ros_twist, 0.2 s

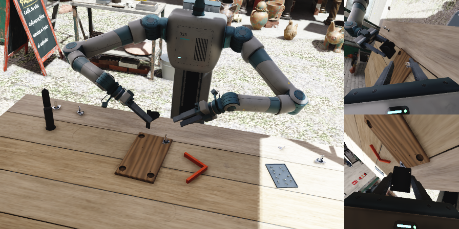R 514 -142 118, 0 78 -63, -76 -41 -50, 66. L 505 11 127, 0 -82 -57, -58 46 -66, 56. Base. Camera 1760 149 982, -83 -12 -54, -19 98 8

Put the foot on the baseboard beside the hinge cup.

right_twist: {linear: {x: -0.008, y: 0.052, z: 0.007}, angular: {x: 0.21, y: 0.56, z: -0.42}}
right_gripper: {position: 0.055}
left_twist: {linear: {x: -0.004, y: 0.010, z: 0.015}, angular: {x: -0.28, y: 0.58, z: 0.33}}
left_gripper: {position: 0.056}
cmd_vel: {linear: {x: 0.000, y: 0.000}, angular: {z: 0.00}}
